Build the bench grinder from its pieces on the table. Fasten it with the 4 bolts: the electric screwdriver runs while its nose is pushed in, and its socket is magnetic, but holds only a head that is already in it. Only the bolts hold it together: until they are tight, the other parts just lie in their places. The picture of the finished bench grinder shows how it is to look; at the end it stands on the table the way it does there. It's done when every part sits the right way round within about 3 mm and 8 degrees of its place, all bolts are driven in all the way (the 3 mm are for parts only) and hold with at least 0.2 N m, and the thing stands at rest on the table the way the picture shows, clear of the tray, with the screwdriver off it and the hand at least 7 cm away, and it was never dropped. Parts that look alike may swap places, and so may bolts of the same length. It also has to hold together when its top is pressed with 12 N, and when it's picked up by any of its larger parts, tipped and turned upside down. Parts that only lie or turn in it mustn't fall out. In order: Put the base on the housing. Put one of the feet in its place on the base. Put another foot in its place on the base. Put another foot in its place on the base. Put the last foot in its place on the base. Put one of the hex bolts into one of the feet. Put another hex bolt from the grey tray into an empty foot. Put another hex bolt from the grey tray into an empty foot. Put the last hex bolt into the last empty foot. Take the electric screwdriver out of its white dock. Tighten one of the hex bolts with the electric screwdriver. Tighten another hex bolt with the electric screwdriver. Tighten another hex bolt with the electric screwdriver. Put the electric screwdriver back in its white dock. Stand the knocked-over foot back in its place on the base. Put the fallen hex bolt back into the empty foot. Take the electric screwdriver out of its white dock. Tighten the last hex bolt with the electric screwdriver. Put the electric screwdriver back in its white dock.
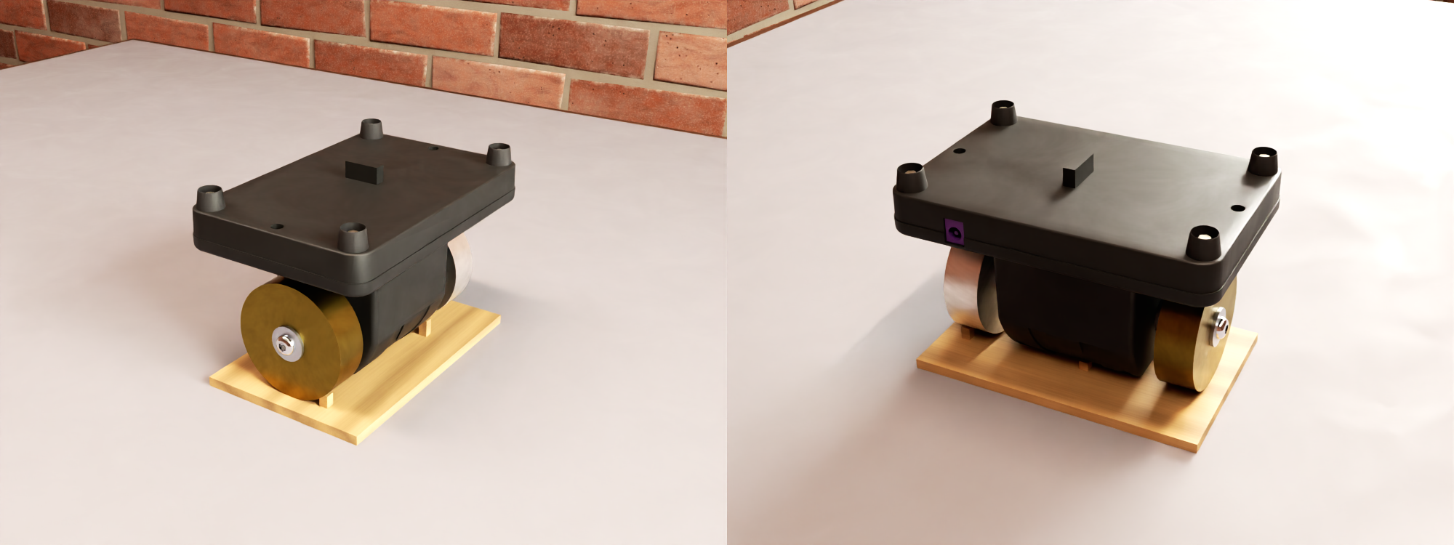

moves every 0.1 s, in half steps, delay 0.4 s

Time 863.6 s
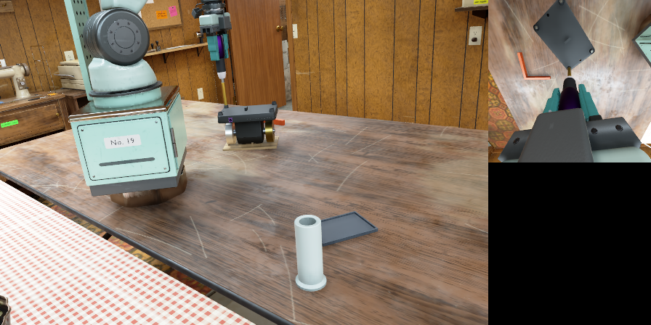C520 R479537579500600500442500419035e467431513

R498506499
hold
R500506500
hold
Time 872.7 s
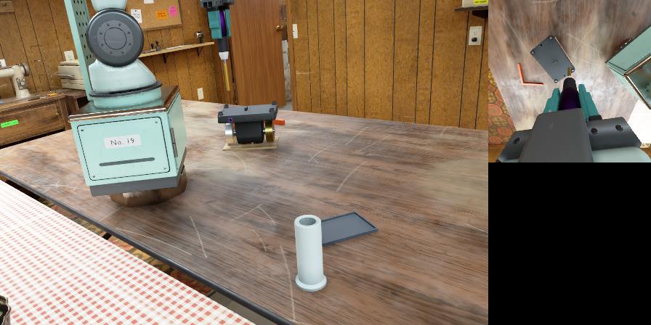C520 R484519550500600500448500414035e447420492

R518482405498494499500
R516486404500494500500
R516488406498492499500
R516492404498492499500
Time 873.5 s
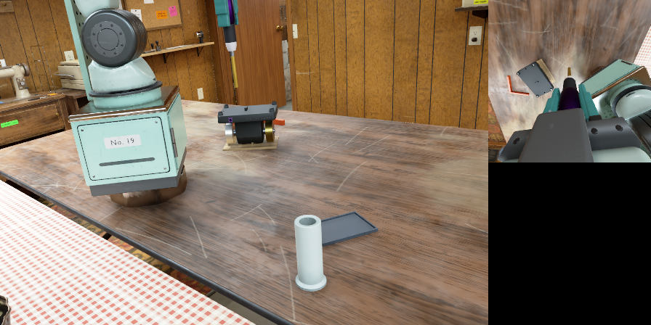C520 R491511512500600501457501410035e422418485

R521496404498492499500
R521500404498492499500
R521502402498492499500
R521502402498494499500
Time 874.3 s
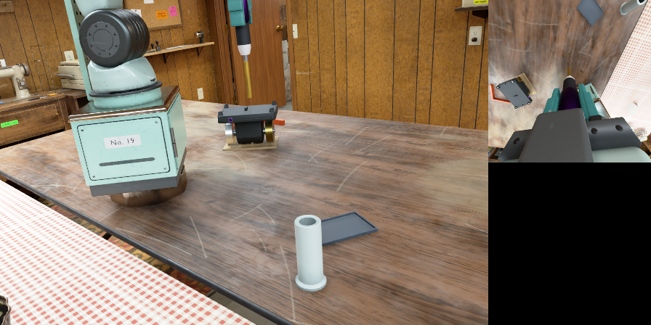C520 R500510467500600500468500405035e426418482

R516510404498494499500
R517512407500492500500
R519514407499492502500
R519518407498494499500
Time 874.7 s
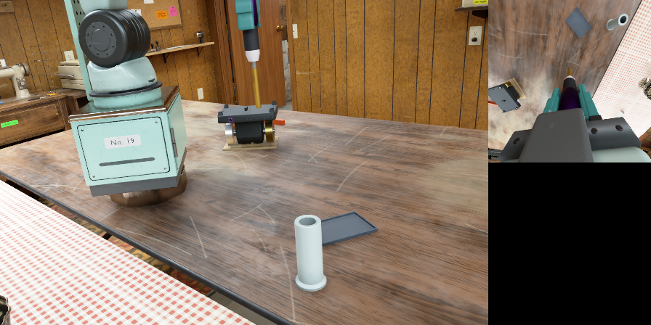C520 R504512447500600501474501404035e436418479

R519522407498494499500
R516524411500492500500
R514526410500492500500
R515528408498494499500e544530441
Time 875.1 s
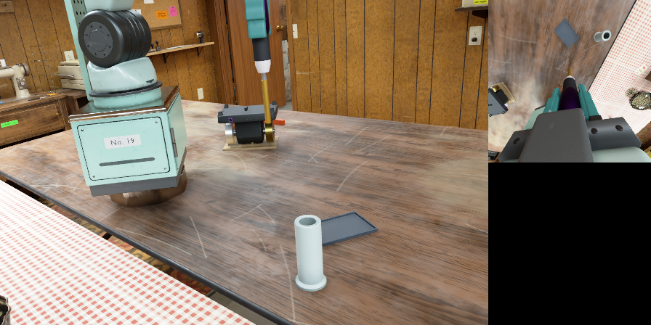C520 R508515426499600501479501402035e449420472

R518530411498494499500
R518528411498494499500
R517526413500494500500
R514530431500494500500
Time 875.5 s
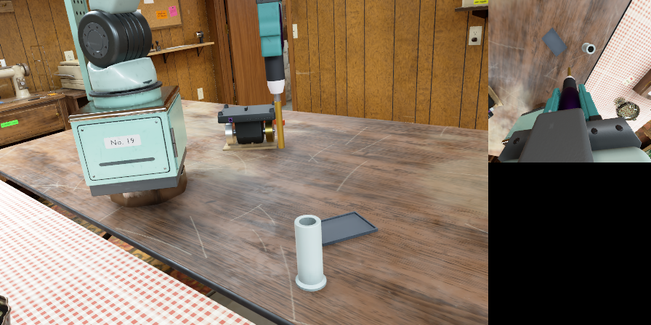C520 R512520406500600501484501401035e461425462

R512534456
R507532477498498499500
R502524494
hold
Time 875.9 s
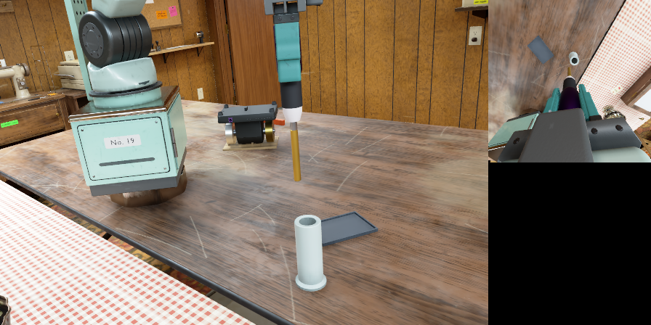C520 R515527387499600501489501401035e471434448

hold
hold
hold
hold
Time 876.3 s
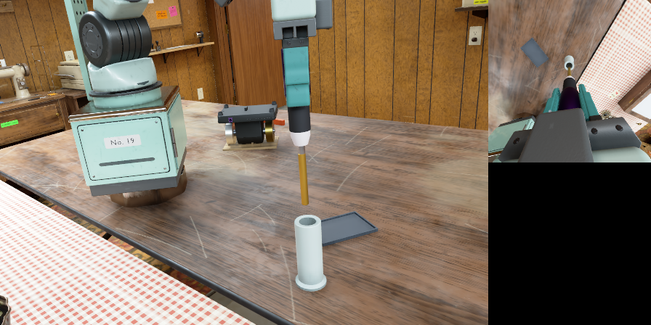C520 R517533383500600500490500400035e474439443

hold
R500500500
R500506500
R500514500
R500526500
R500538500
R502550501
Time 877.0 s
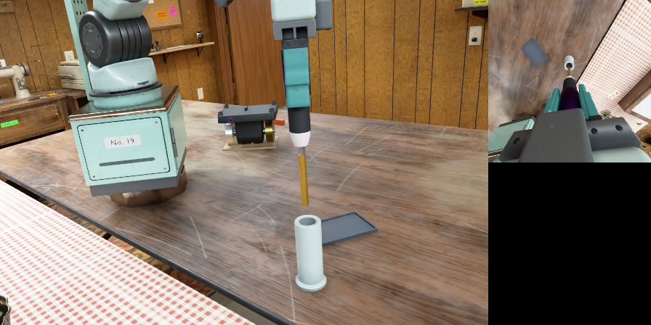C520 R517533383500600500490500400035e474439443

R502558501
R499566502
R497570501
R500566500
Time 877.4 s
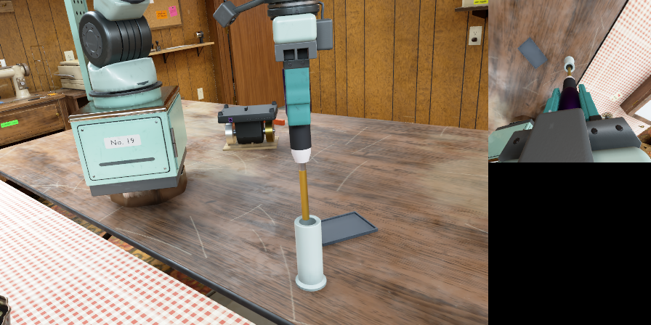C520 R517541383500600500490500400035e476440441

R502560501
R502540501
R500522500
R501510498
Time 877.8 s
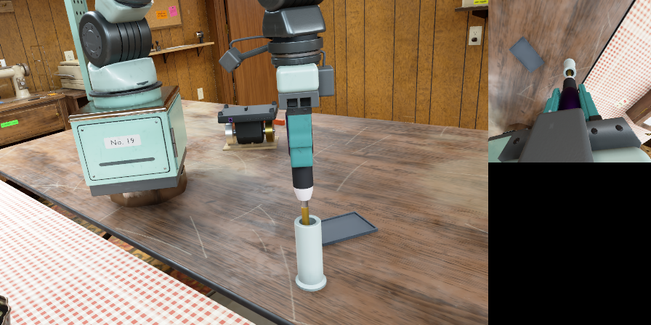C520 R517556383500600500490500400035e480446437

R500506500500500500525
R500502500
hold
hold
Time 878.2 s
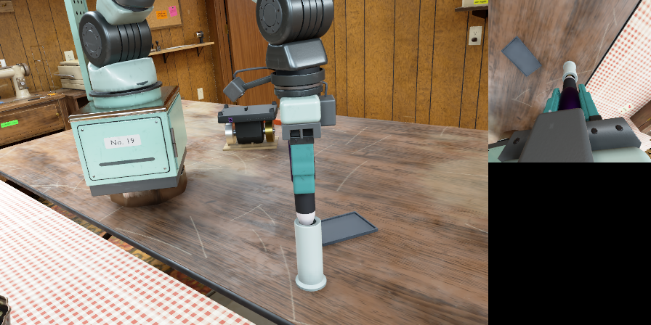C520 R517564383500600500490500400035e483451434

hold
hold
hold
hold
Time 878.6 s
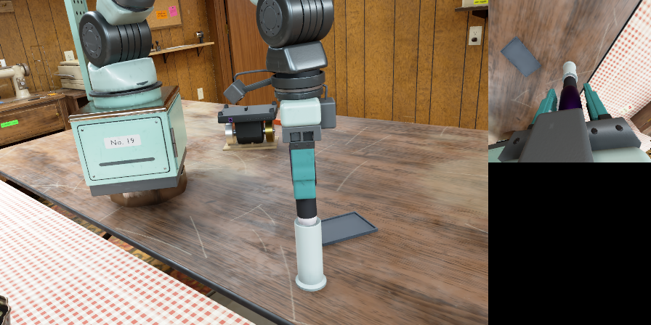C520 R517565383500600500490500400060e483451433

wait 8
R500498500
R498490499
R498476499
R500460500
R500444500
R500430500
R500426500
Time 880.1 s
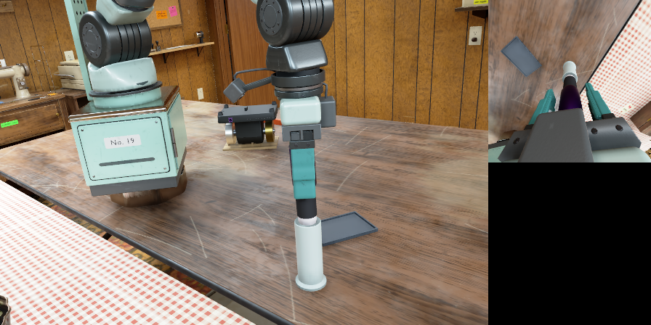C520 R517564383500600500490500400060e483451434

R498434499
R498446499
R500464500
R500480500
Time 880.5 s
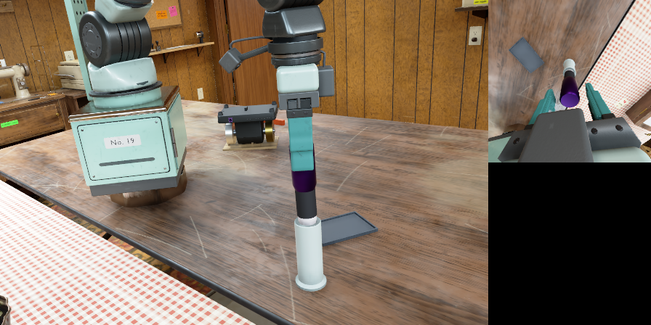C520 R517552383500600500490500400060e479445437

R500490500
R500498500
hold
hold
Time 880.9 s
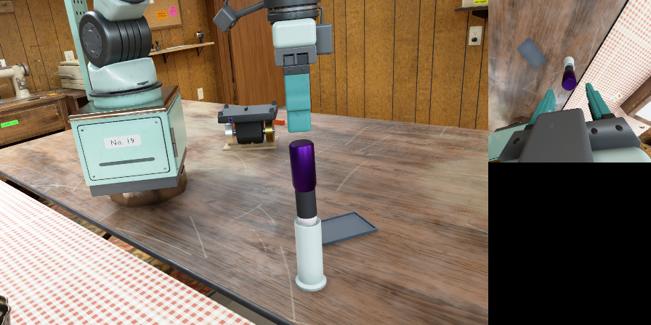C520 R517540383500600500490500400060e476441441

hold
hold
hold
hold
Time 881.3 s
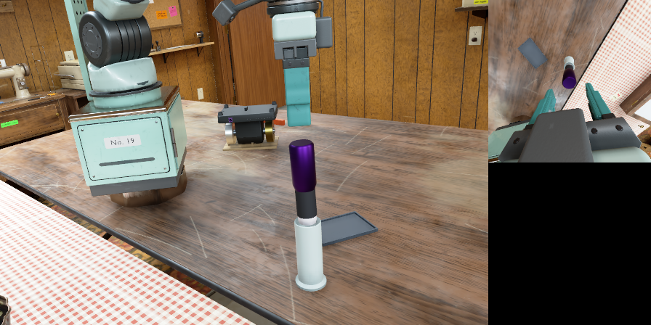C520 R516539383500600500490500400060e475440441

hold
hold
hold
hold
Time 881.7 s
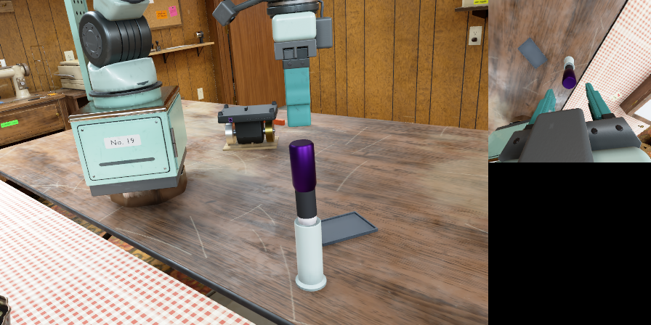C520 R517539383500600500490500400060e475440441

hold
hold
hold
hold
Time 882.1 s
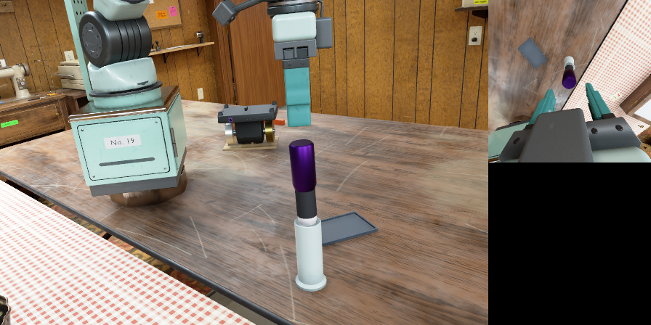C520 R517539383500600500490500400060e475440441

done
